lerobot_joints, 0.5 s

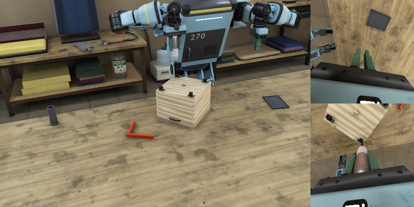R joints 131 67 -85 133 111 -101 66, 335 -282 1102, 0 0 -100, 3 -100 0, 32. L joints 106 39 -68 115 95 -109 159, 423 161 1064, 0 -1 -100, 99 -13 0, 12. Torso joints 448. Base. Camera 1840 -810 1622, -85 23 -47, 28 96 -5
{"right_j1.pos": 131.2, "right_j2.pos": 67.5, "right_j3.pos": -85.1, "right_j4.pos": 132.6, "right_j5.pos": 111.4, "right_j6.pos": -101.4, "right_j7.pos": 66.1, "right_grip.pos": 29, "left_j1.pos": 106.5, "left_j2.pos": 38.6, "left_j3.pos": -67.7, "left_j4.pos": 115.4, "left_j5.pos": 94.6, "left_j6.pos": -108.8, "left_j7.pos": 159.1, "left_grip.pos": 11, "t1.pos": 447.7, "forward.pos": 0.0, "left.pos": 0.0, "turn_left.pos": 0.0}

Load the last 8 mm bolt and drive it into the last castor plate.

{"right_j1.pos": 130.6, "right_j2.pos": 68.1, "right_j3.pos": -85.2, "right_j4.pos": 132.5, "right_j5.pos": 110.7, "right_j6.pos": -101.2, "right_j7.pos": 65.3, "right_grip.pos": 0, "left_j1.pos": 106.6, "left_j2.pos": 38.5, "left_j3.pos": -67.6, "left_j4.pos": 115.4, "left_j5.pos": 94.7, "left_j6.pos": -108.8, "left_j7.pos": 159.2, "left_grip.pos": 11, "t1.pos": 447.7, "forward.pos": 0.0, "left.pos": -0.1, "turn_left.pos": 0.0}
